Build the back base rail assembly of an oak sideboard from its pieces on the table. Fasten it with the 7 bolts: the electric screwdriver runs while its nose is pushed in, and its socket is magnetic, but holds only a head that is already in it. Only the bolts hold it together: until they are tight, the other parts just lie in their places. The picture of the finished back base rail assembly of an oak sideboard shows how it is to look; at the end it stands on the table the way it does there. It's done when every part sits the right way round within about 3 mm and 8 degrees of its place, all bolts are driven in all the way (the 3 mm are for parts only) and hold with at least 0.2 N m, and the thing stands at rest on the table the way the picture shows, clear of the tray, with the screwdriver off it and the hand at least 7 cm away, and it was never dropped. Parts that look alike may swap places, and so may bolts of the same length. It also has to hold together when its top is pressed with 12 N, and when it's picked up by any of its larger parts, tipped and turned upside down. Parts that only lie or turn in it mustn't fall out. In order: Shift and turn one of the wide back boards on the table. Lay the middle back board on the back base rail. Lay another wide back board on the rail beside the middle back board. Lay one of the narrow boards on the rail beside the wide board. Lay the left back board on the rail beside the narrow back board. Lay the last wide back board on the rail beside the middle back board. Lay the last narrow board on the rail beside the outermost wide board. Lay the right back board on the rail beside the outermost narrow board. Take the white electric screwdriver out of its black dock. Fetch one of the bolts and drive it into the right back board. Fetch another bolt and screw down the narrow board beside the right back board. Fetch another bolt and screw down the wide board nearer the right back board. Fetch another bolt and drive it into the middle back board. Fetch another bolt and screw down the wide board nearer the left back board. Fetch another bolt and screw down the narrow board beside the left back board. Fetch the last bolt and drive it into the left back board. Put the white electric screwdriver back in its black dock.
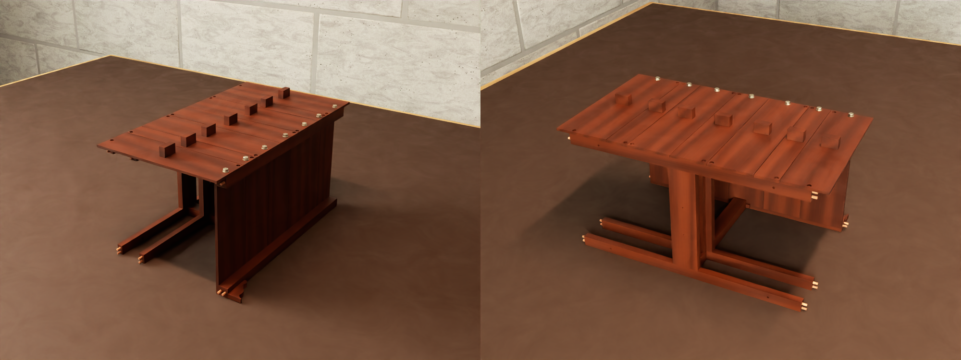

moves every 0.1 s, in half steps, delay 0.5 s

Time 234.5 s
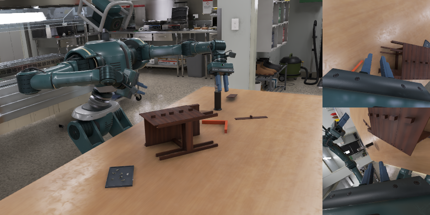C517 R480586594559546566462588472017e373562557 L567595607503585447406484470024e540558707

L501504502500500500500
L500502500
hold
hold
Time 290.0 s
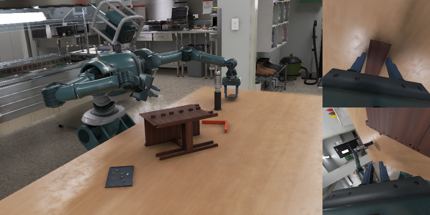C517 R494595614557546568462588471017e389581574 L609647760500600500406500535053e541577786

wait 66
R502500499499500498507 L500496500
R505496497497496492500 L500486500
R509490492494490480500 L500468500e498484501
R518482483489484464500 L497444499
R528474474483480449500 L495420496
R537466466479476435500 L494400492498498504500
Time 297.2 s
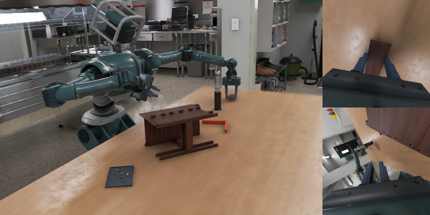C517 R494595614557546568462588471017e389581574 L609647760500600500406500535048e541577786

R543460460474478428500 L492390484496496505500
R548458461474482428500 L490394473496494508500
R552456463473484427500 L489396464494490509500
R555458464472488425500 L483402456493486512500
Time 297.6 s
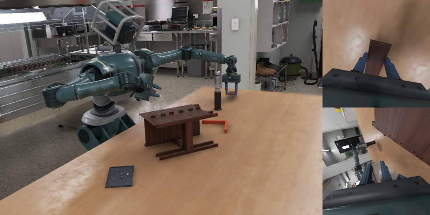C517 R496593612559541570478591465024e390582573 L609640760500600499406500535048e540574787

R553462472473492427500e555522492 L475408452490484514500e508460468
R551468486475496433500 L470412443488482518500
R546474501478498445500 L467418436487480520500
R538486518489500469500 L464428428487478523500
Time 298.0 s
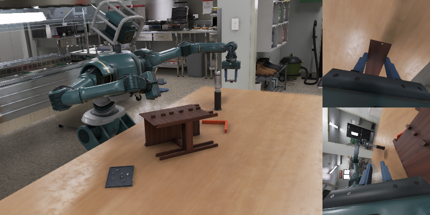C517 R505585604563522574530582450024e398585571 L607617756497600497405498532048e540568786

R531492525497502488500 L461434423488478525500
R523496523 L458440418488478525500
R514498514500500500500 L454448413489478527500
R504500507 L454456413489478527500e503482469
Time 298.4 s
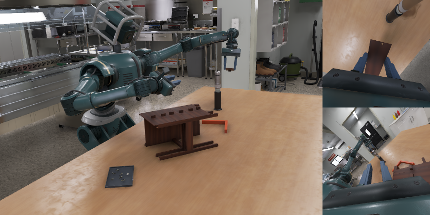C517 R516577598564504577565549442024e410590569 L603599747490599490403492523048e542560779

R501500502 L453458411489480527500
L451460408490480525500
L454468405492482527500
L457472402493482529500
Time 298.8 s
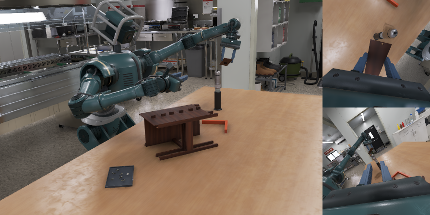C517 R524574603564497577574530439024e416593569 L594581728474594476403475506048e544555770

L457474399493482529500
L453478397494482528500e503496465
L451482396494484528500
L451484396494484528500
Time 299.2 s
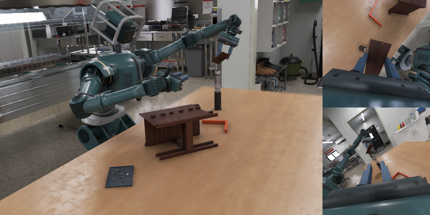C517 R525574604564497577574530440024e417593569 L586573711463586465409459496048e545552763

L451486396494484530500
L452488398495486532500
L455490403497486531500e504506459
L455494403497486531500
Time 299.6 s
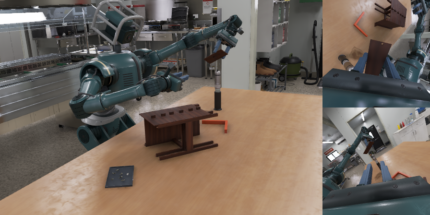C517 R525574604564497577574531440024e417593569 L575566686450573454422439486048e547551755

L454498401498488533500
L451502400497488535500
L449504402497488535500
L452506402498490537500
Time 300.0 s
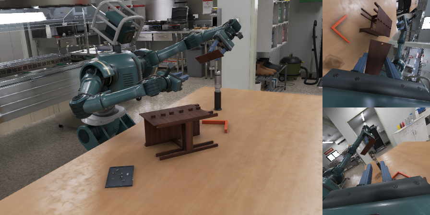C517 R525574604564497577574531440024e417593569 L565563664441559445440422481048e548553746

L459508402499492542500e494532437
L460514404498492544500
L458520408498492544500
L460526414500494543500
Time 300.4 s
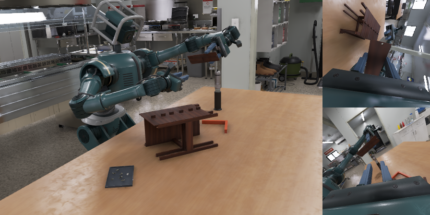C517 R525574603564497577574531440024e417593569 L556562642434543438463410478048e549556736

L462534424501496538500
L471540445500498526500
L482542466498500516500
L493532486498500508500
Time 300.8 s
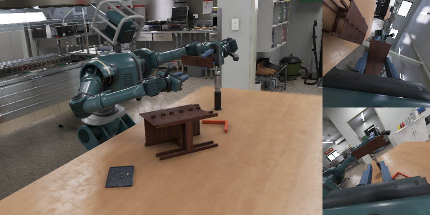C517 R525574603564497577574531440024e417593569 L546564621428521434493403477048e548564723

L499520496
hold
hold
hold
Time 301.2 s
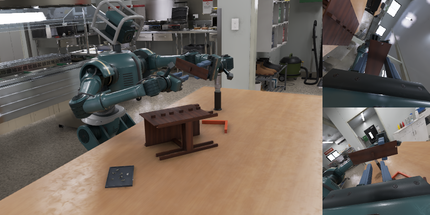C517 R525574603564497577574531440024e417593569 L539570606427502432519404477048e545575711

hold
hold
hold
L500500500
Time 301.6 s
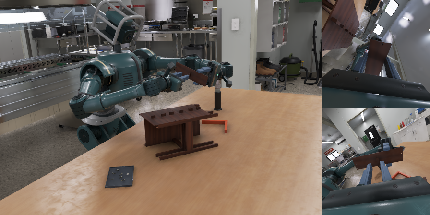C517 R525574604564497577574531440024e417593569 L538576603427497432524405478048e545579709

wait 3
R504500502
R511500509497500499500
R519500518
R527502526498502501500
R528502527498502501500
R520502520498500501500
R512500511
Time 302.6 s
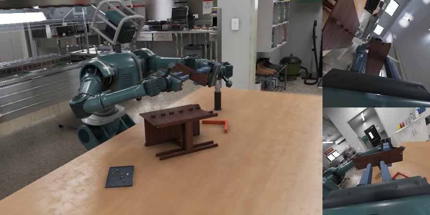C517 R526574604564497577574530440024e417593569 L538576603427497432524405478048e545579709

R505500504
hold
R500500500500500500476
hold
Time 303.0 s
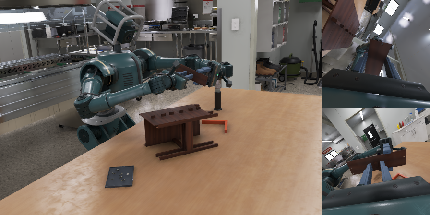C517 R531574609565498576573530439024e422593570 L538576603427497432524405478048e545579709

hold
hold
hold
hold
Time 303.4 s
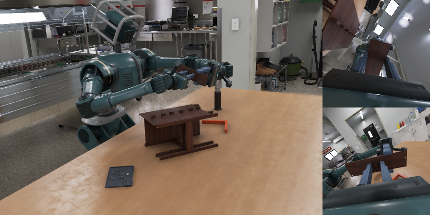C517 R532574610564499576573530439024e424593570 L538576603427497432524405478048e545579709

hold
hold
hold
hold
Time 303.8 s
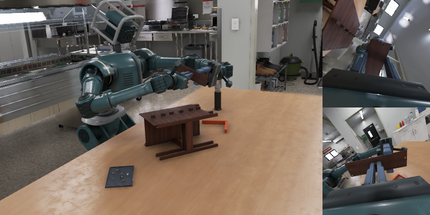C517 R532574610564499577573530439007e424593570 L538576603427497432524405478048e545579709

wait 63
L500500500500500500521
hold
hold
hold
hold
hold
R495500496 L503500505
R488500489 L509502513
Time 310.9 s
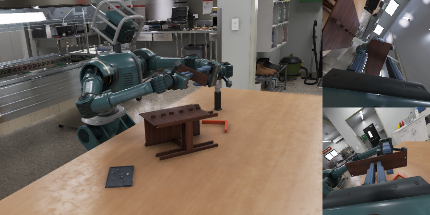C517 R532574610564499576573530439007e424593570 L538576603427497432523405478058e545579708

R485502481494500506500 L522502526502500499500
R489510476482500517500 L540502543502500496500
R502524477469500533500 L553500558511500488500
R519540482454502550500 L553500570526500471500e513440544
R533548485443504562500e575414508 L549496578536500460500
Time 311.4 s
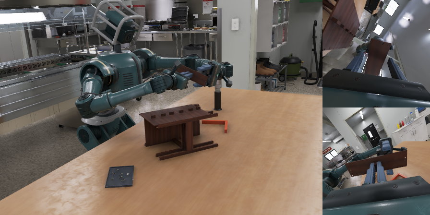C517 R531575609564499576573530439007e423593570 L539576603427497432524405478069e545579709

R543552486436506566500 L548490588540500455500
R546556489436506564500 L549490592541500456500
R545560492437508561500 L548490591539500457500
R541558490436510559500 L548490591537502459500
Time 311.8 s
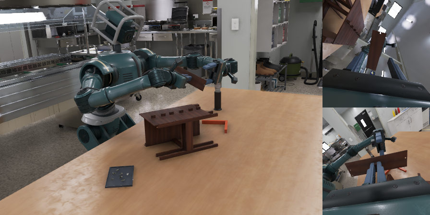C517 R530578605563522575568531434007e423588569 L547577614427507432517405472069e548577715

R536554489435508557500 L550492594536502460500
R528548488445508548500 L551494596536500460500
R518544495460506534500 L549498597536500460500
R509538499477502520500 L548502595539502457500
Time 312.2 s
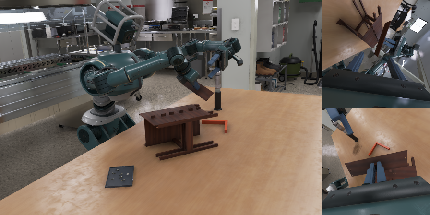C517 R539590602541577549552525418007e442570573 L557575633437548439489417446069e548560726

R503528501491500508500 L548506595542502455500e474452522
R501518502 L549514592543502452500
L546528585540500455500
L539542566535500462500e492486532
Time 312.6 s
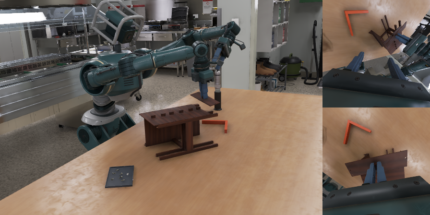C517 R546601599508599508539504408007e467559590 L568573653456579457467441426069e545547733

R500502500 L523546538522502476500
L509542518511502488500
L503532508504500495500
L501518502
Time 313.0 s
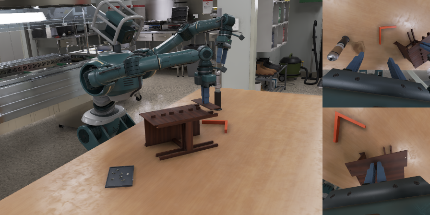C517 R546606598502600501539500408007e472560595 L578576674486598485454480414069e540538739

L500508500
hold
hold
hold
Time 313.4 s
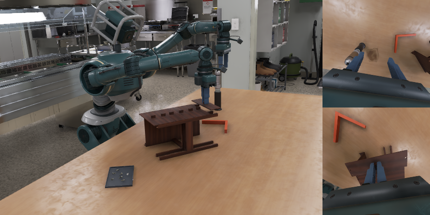C517 R546606599502600501539500408007e472560595 L583585682501600500452500413069e539536745

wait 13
R501506502498500501500
R503514501
R502518499499498503500
R500518500
R500516500
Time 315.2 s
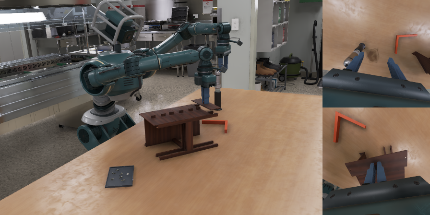C517 R546606599502600501539500408007e472560595 L583587682501600499452500412069e540537745

R499512498
hold
R498504501
hold
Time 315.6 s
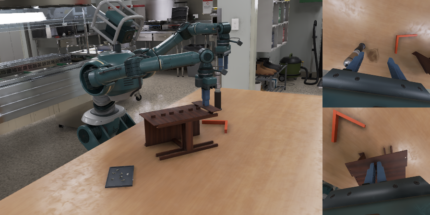C517 R546609598500600500540500408007e473561596 L583587682501600499452500412069e540537745

hold
hold
hold
hold
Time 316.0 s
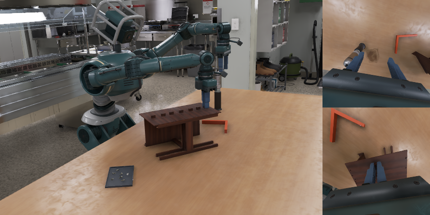C517 R546611598501600500540500408007e472562595 L583587682501600499452500412069e540537745

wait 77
R499502498500500500514
R499502498500500500513
hold
R500500500
L502500499500500500491
R500492500 L509500503500504500500
R500480500 L521502510500508500500
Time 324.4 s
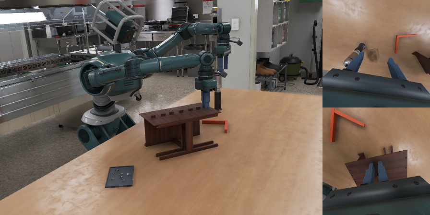C517 R546611598500600500540500408016e472562595 L583587682501600499452500412069e540537745

R495468496 L540504528500516500500
R486458490 L558508548500528500500
R467452476 L568510567500534500500
R449452462e453470469 L567510580502534499500
R437462455 L558512588502534499500
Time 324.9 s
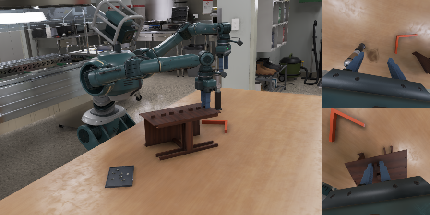C517 R546611598501600500540500408020e472562595 L583587682501600499452500413069e540537745

R437476460 L547516593500534500500
R454492470 L536522598499534498500
R477504484 L522526603499534498500
R491510494 L506532604500536500500
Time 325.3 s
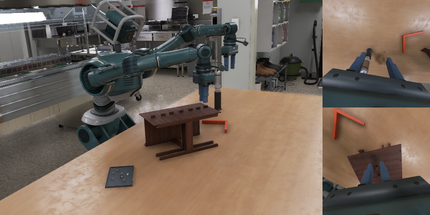C517 R543603596501600500540500408020e469558593 L594588692501600499436500423060e543542747

R499508498 L490538598502534499500e485534589
R500504500 L480548585502532499500
L474558577500530500500
L476564559501522502500
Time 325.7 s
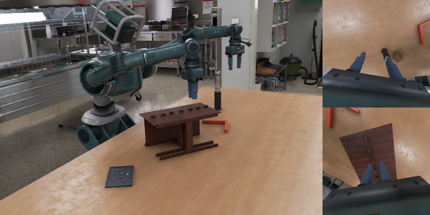C517 R531597587501600500540500408020e457555585 L604592712501600499419500442060e544547757

L481562537501514502500e489542545
R502502499 L489546517
L494530506500502500500
L498516501
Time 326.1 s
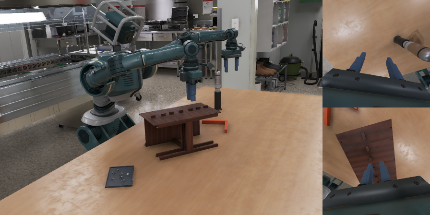C517 R529598586501600500540500408020e456556584 L603600733501600499406501465060e541554776

hold
hold
hold
hold
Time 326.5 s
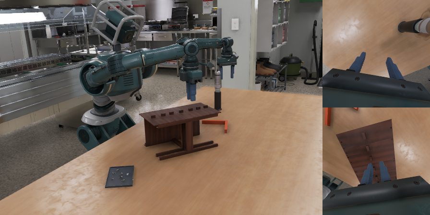C517 R530598586501600500540500408020e456555584 L598613742500600499403500476060e538562787

R500498500
R500492500 L500492500
R500480500e501478502 L500480500e500480500
R500466500e500462500 L499466498e500462500
R500456500e500452500 L499454498e500450500
R500448500e500446500 L500448500e500446500
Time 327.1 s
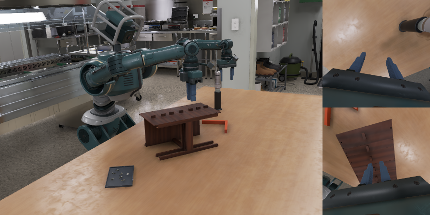C517 R530598586501600500540500408020e456555584 L598615743500600499403500477060e538563787

R500440500e500438500 L500440500e500438500
R498434501e501432497 L500434500e501434502
R500432500e501430494 L500432500e502430503
R500432500e502430492 L500434500e503430505
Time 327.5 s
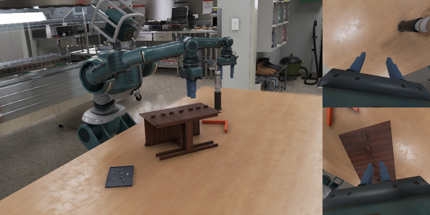C517 R530594586501600500540500408020e456551584 L598610743501600499403500476060e538559787

R500436500e502432489 L500436500e506434506
R500444500e502436484 L500442500e508440509
R502452499e503444483 L500452500e509448511
R503464501e504456481 L502464499e509458511
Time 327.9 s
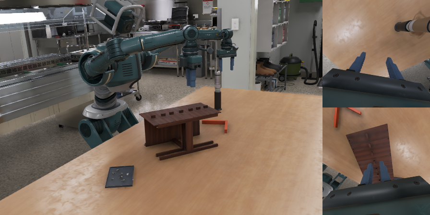C517 R530583586501600500540500408020e456538585 L598599742501600499403500477060e537546787

R501478502e504468481 L500478500e509472511
R500492500e502482482 Le507486510
hold
hold
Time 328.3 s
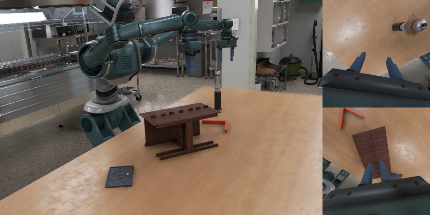C517 R529567586501600500540500408020e456525587 L598584743501600499403501476060e537533786

hold
R500496500
hold
hold
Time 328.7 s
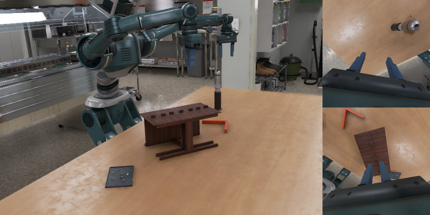C517 R530562587501600500540500408020e456519585 L598578742500600499403500477060e537526787

B500496500
B500490500
B500483500
B500477500
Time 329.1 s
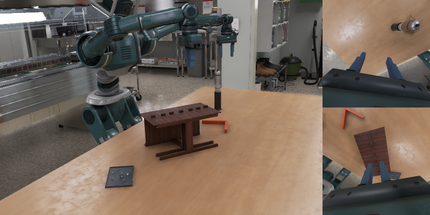C517 R530562586501600500540500408020e456519585 L598578743500600499403500476060e538527787

B500472500
B500468501
B499466501
B499466500
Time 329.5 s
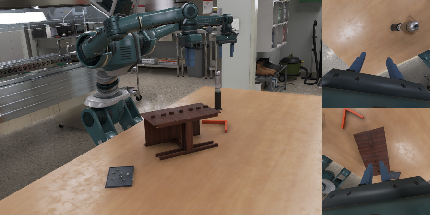C517 R529562585500600500540500408020e455519583 L597578741500600499403500476060e537527786

B500466500
B500467500
L502500499 B500471500
B500476500
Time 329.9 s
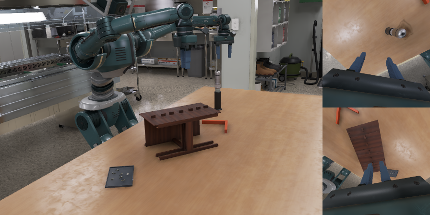C517 R523562575501600500540500408020e450519574 L591578731500600499403500476060e531527776

B500480501
B500486501
B500492500
hold
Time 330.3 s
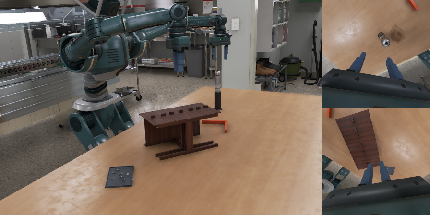C517 R515562562501600500540500408020e442519561 L583578719501600499403500476060e523526763

hold
hold
hold
hold
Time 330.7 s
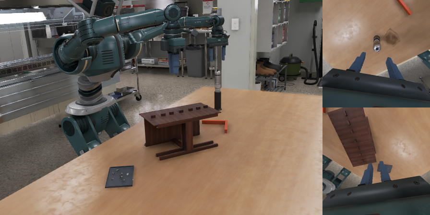C517 R511562555501600500540500408020e437519553 L578578711501600500403500476060e518526756

hold
hold
hold
hold
